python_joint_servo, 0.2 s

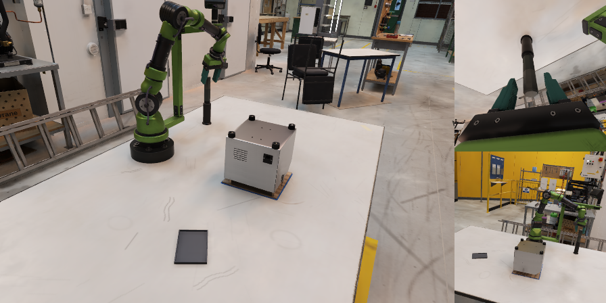R joints -29 15 54 102 -149 -75 122, 19 398 226, -35 15 -92, -39 -92 0, 56. Camera 752 -830 563, -40 80 -45, 88 47 5
arm.servo_j([-0.510, 0.266, 0.947, 1.781, -2.595, -1.305, 2.121])
arm.gripper.move(0.056)

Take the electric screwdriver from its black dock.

arm.servo_j([-0.571, 0.318, 0.927, 1.807, -2.670, -1.222, 2.089])
arm.gripper.move(0.046)
